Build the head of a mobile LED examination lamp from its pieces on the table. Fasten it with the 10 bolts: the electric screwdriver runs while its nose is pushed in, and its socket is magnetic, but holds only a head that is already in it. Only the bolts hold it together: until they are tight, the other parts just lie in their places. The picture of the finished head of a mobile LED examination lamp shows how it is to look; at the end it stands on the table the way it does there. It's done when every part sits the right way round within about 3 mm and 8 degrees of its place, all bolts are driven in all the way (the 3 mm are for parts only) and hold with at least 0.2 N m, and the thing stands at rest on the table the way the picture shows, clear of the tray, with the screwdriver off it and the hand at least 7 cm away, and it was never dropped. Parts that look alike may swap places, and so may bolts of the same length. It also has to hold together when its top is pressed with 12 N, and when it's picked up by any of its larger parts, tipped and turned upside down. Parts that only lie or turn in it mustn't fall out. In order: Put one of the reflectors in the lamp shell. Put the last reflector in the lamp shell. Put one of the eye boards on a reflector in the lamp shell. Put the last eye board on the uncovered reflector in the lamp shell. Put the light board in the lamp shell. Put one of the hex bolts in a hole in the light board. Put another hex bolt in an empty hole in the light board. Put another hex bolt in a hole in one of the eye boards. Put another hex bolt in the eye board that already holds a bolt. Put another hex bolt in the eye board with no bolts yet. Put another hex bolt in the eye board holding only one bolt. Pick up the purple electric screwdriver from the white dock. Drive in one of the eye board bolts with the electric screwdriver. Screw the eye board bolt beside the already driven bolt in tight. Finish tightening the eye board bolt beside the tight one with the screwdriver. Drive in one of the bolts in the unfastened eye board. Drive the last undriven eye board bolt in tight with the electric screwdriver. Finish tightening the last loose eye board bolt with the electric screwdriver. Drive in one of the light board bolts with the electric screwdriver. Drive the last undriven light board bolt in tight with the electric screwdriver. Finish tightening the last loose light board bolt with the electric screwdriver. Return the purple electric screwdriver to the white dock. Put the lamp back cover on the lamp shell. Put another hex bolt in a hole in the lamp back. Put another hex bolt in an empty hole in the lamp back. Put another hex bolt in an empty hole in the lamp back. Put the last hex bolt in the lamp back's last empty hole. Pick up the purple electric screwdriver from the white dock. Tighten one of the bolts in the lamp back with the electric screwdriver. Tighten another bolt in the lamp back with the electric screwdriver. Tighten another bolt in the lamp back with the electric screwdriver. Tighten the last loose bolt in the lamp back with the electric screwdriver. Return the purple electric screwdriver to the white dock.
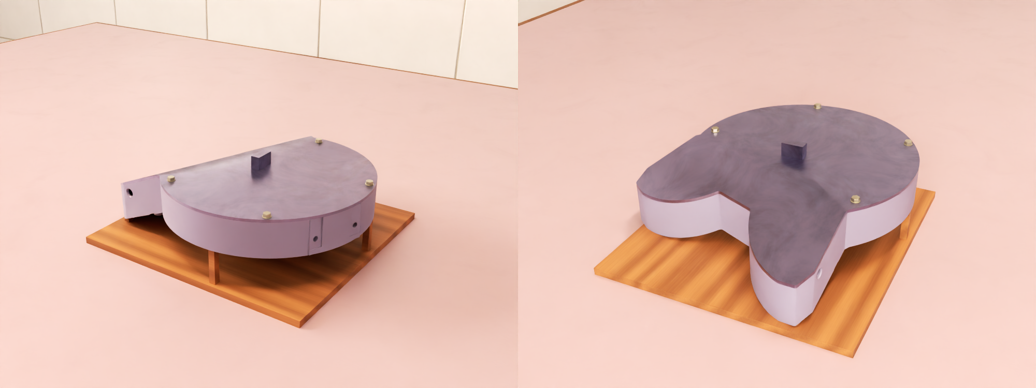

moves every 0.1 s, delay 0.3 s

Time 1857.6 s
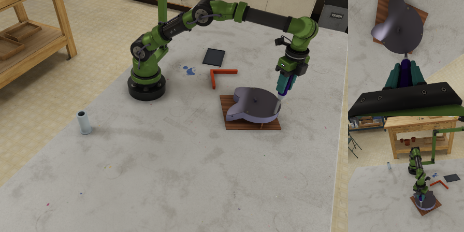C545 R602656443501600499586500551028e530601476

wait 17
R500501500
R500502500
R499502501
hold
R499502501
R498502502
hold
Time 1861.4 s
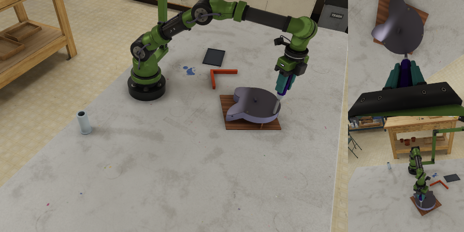C545 R601657444501600499586500551028e530600476

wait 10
R500502500
R500504500
hold
R501503500
hold
hold
R500502500
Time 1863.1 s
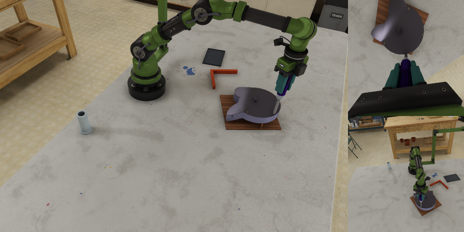C545 R601657444501600499586500551028e530600476

hold
R500501500
R500499500
R500499500
R500499500
hold
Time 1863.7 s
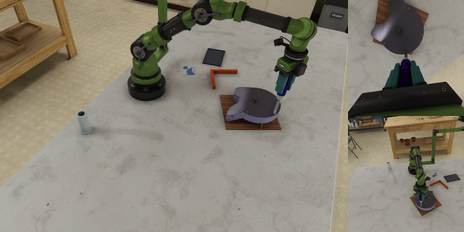C545 R601657444501600499586500551028e530600476

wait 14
R500500500
R500502500
R501504500
R501505500
hold
R500504500
hold
R500505500
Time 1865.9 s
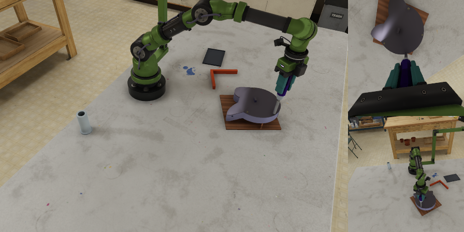C545 R601657444500600499586500551028e530601476

hold
hold
R500505500
hold
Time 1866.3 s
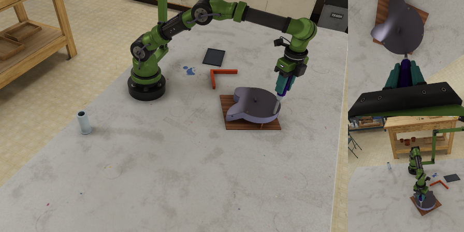C545 R601658444501600499586500551028e530600476

hold
hold
R500505500
hold
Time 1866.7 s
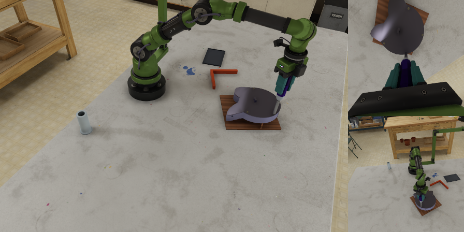C545 R601658444501600499586500551028e530600476

R500505500
R500505500
hold
R500505500
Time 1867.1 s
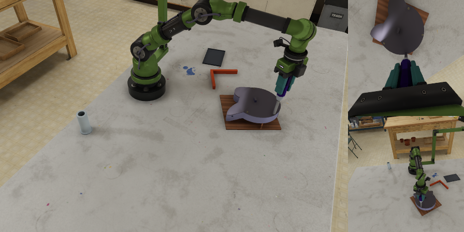C545 R601658444501600499586500551028e530600476

hold
hold
hold
hold
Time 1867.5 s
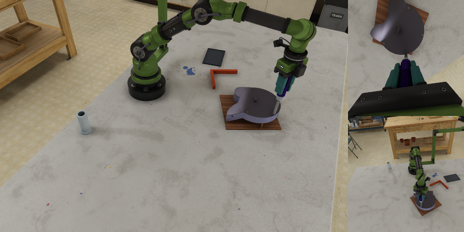C545 R601658444501600499586500551028e530600476

hold
hold
hold
hold
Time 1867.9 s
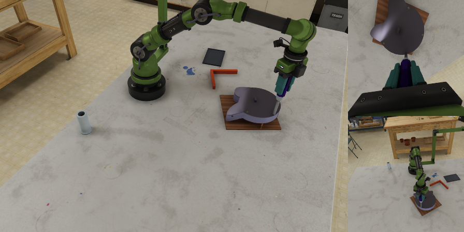C545 R601658444501600499586500551028e530600476

hold
hold
hold
hold
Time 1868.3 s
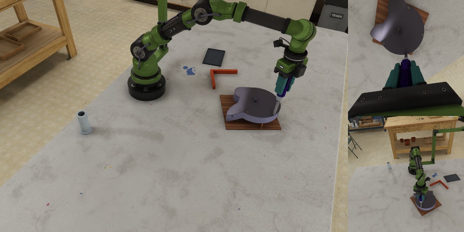C545 R601658444501600499586500551028e530600476

hold
hold
hold
hold
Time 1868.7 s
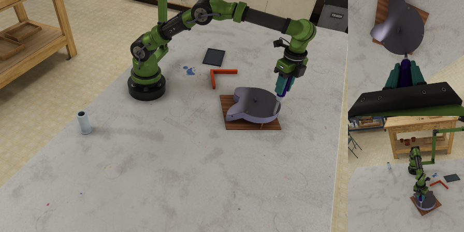C545 R601658444501600499586500551028e530600476

hold
hold
hold
hold
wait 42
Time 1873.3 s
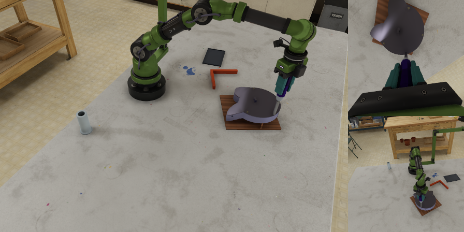C545 R601658444501600499586500551028e530600476

hold
hold
hold
hold
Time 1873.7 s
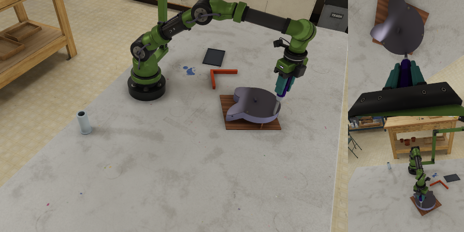C545 R601658444501600499586500551028e530600476

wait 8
R498503500500500498500
R495501500500500494500
R491501499500500490500
R487502499500500487500
R486503499500500485500
R485504499500500484500
R485504499500500484500
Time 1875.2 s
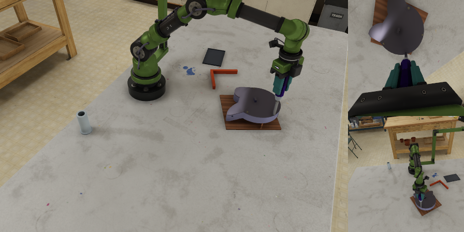C545 R599658444509600499586492551028e523594477

R485505499500500485500
R488504499500500488500
R493501499
R496495500499500500500
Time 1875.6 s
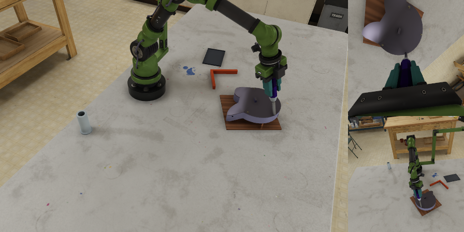C545 R592659443533594500581471551028e507583479

R494489500
R489483501500501500500
R483478501500503500500
R474478501500505501500
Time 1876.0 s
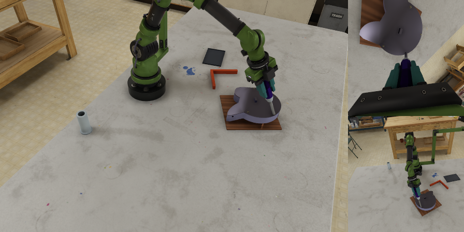C545 R589660443543590500578463551028e501580480

R464480501500508502500
R458484502500510503500
R455489504500512504500
R453493505500514504500
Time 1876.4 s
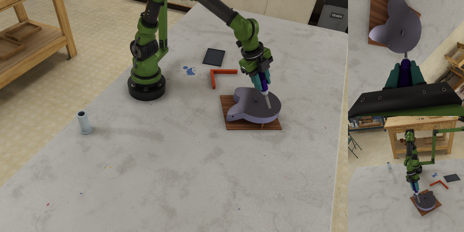C545 R583652444543590498579463549028e494576485

R453494504501514504500
R454495502501514504500
R454497500501514504500
R454499498501514504500
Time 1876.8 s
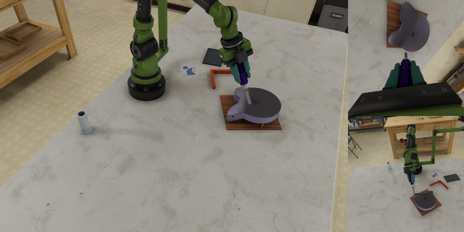C545 R562646446537592490589467533028e481572497

R455499495501514504500e485503522
R455498492502513503500
R454496488502512503500
R454496485502511503500
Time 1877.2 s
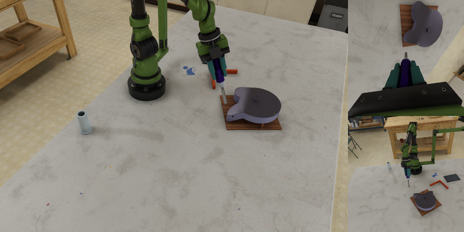C545 R541645446530594484595472513028e470572507

R454497482501510503500
R455497481501510503500
R455496480502510503500
R455496480502510503500
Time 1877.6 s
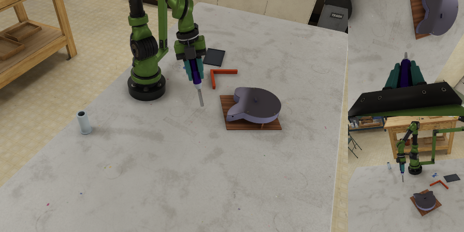C545 R521644441523596482597476494028e466574515

R455497481502511502500
R455497482502512502500
R455496484502512503500
R454496486502512503500
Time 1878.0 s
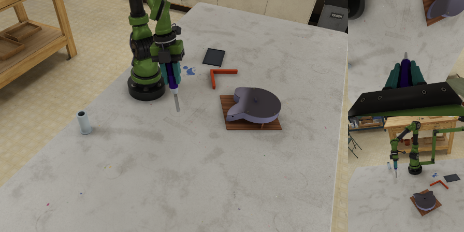C545 R502642433516597482596480479028e466574516

R454497489503513502500
R455497492503515502500
R455497496503516503500
R455498501504516502500
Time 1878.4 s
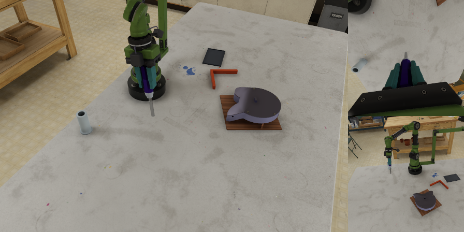C545 R481641426510598483591484461028e468573513

R455497504504516502500
R454496507504516501500
R453495509504516501500
R453496511504516501500
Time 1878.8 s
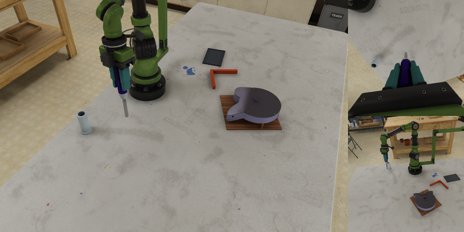C545 R461640425504599487579489440028e470573509

R454497514504516501500
R455503516504516500500
R456510516504515500500
R465521513504512500500
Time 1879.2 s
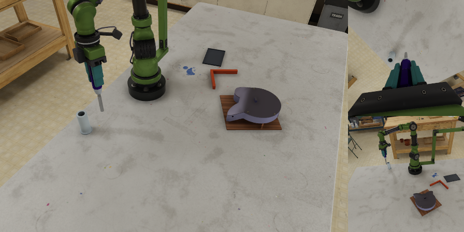C545 R441638429500600493562494422028e471572504

R479535508502507500500
R491542504501503500500e504502478
R498539501
R501534499
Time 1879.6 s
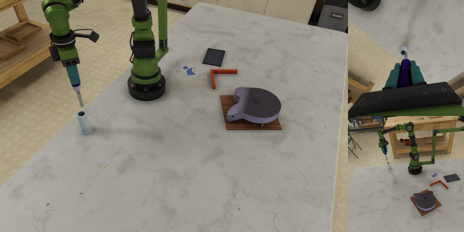C545 R423643436500600499544499410028e471572496

R500529500
R500523500
R501517500
R501512500
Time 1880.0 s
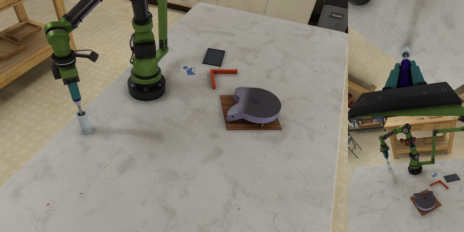C545 R420661437500600500541500409028e472573486

R500507500e504502492
R500505500
R500505500
R500505501
